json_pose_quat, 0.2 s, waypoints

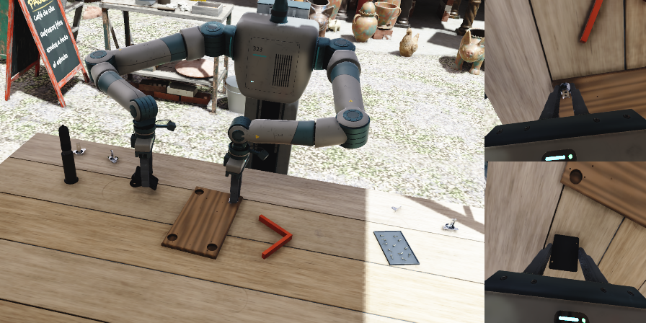R 555 -339 67, 0 1 -100, 98 21 0, 66. L 527 -37 29, 1 0 -100, 100 -7 1, 25. Base. Camera 1760 148 982, -83 -12 -54, -19 98 8
{"right": {"position": [0.555, -0.339, 0.067], "rotation": [0.001, -0.629, -0.778, -0.004], "gripper": 0.066}, "left": {"position": [0.527, -0.037, 0.029], "rotation": [0.002, 0.733, 0.680, 0.003], "gripper": 0.025}, "base": [0.000, 0.000, 0.000]}

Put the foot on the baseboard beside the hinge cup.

{"right": {"position": [0.549, -0.319, 0.085], "rotation": [0.037, -0.734, -0.678, -0.036], "gripper": 0.055}, "left": {"position": [0.527, -0.038, 0.066], "rotation": [-0.002, 0.733, 0.680, 0.005], "gripper": 0.030}, "base": [-0.001, 0.000, 0.000]}
